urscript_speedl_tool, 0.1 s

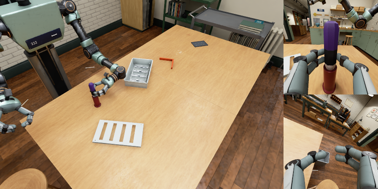R -452 513 322, 62 36 -70, -52 -49 -70, 20, tips 0 -19 129, 12 18 131, -12 18 131. L -315 749 744, -69 9 -72, -73 1 69, 24, tips 0 20 145, 12 -21 146, -12 -21 146. Base. Camera 877, -1 72 69, 100 1 0

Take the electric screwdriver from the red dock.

speedl(in_tool([0.000, 0.000, 0.000, 0.00, 0.00, 0.00]), a=5) # right
rq_move(216) # right
set_thumb([0.000, 0.000, 0.000]) # right
set_index([0.000, 0.000, 0.000]) # right
set_middle([0.000, 0.000, 0.000]) # right
speedl(in_tool([0.020, -0.001, -0.002, 0.00, 0.00, 0.00]), a=5) # left
rq_move(236) # left
set_thumb([0.000, 0.000, 0.000]) # left
set_index([0.000, 0.000, 0.000]) # left
set_middle([0.000, 0.000, 0.000]) # left
set_base([0.000, 0.000, 0.00])
